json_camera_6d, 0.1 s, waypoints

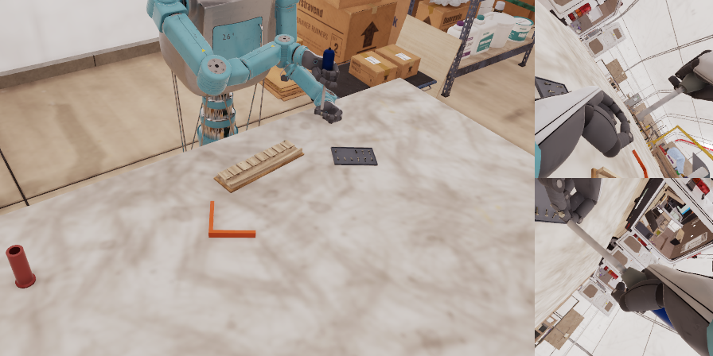R 201 -297 1586, 25 66 -71, 97 -10 24, 0, tips 37 64 103, 19 34 73, 5 33 72. L 178 -210 1728, -62 26 -74, -76 -44 48, 0, tips 18 -40 106, 19 -53 108, 6 -43 70. Base. Camera 1060, 6 -77 -64
{"right": {"position": [0.201, -0.297, 1.586], "rotation": [-0.090, 0.741, 0.666, 0.965, -0.100, 0.242], "gripper": 0.000, "thumb": [0.037, 0.064, 0.103], "index": [0.019, 0.034, 0.073], "middle": [0.005, 0.033, 0.072]}, "left": {"position": [0.178, -0.210, 1.728], "rotation": [0.202, -0.861, -0.467, -0.756, -0.440, 0.484], "gripper": 0.000, "thumb": [0.018, -0.040, 0.106], "index": [0.019, -0.053, 0.108], "middle": [0.006, -0.043, 0.070]}, "base": [0.000, 0.000, 0.000]}

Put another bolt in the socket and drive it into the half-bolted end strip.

{"right": {"position": [0.193, -0.297, 1.579], "rotation": [-0.089, 0.738, 0.669, 0.962, -0.111, 0.251], "gripper": 0.000, "thumb": [0.035, 0.066, 0.102], "index": [0.022, 0.047, 0.056], "middle": [0.005, 0.044, 0.057]}, "left": {"position": [0.178, -0.209, 1.728], "rotation": [0.202, -0.861, -0.467, -0.756, -0.440, 0.484], "gripper": 0.000, "thumb": [0.018, -0.041, 0.106], "index": [0.019, -0.052, 0.108], "middle": [0.006, -0.043, 0.070]}, "base": [0.000, 0.000, 0.000]}
